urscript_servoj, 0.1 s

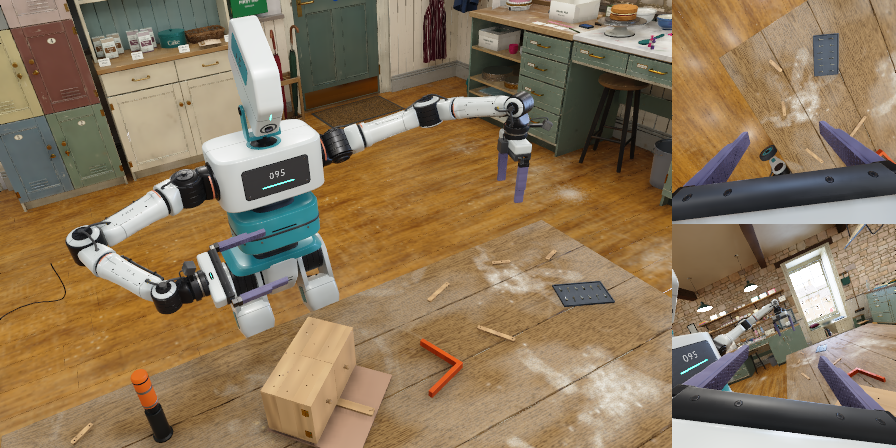R joints 80 72 -88 103 2 59 111, 427 -133 1104, 0 100 3, 86 2 -51, 128. L joints 133 71 -122 56 -84 104 51, 417 633 1049, 1 0 -100, 93 -37 1, 128. Torso joints 332. Base. Camera 1438 -400 1854, -77 34 -55, 45 89 -8
servoj([1.3901, 1.2565, -1.5423, 1.8036, 0.0262, 1.0341, 1.9438]) # right
rq_move(0) # right
servoj([2.3210, 1.2337, -2.1304, 0.9850, -1.4630, 1.8226, 0.8930]) # left
rq_move(0) # left
set_torso([0.332])
set_base([0.000, 0.000, 0.0000])

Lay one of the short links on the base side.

servoj([1.4241, 1.2122, -1.6028, 1.7906, 0.0377, 1.0175, 2.1203]) # right
servoj([2.3167, 1.2403, -2.1321, 0.9938, -1.4629, 1.8157, 0.8964]) # left
set_torso([0.335])
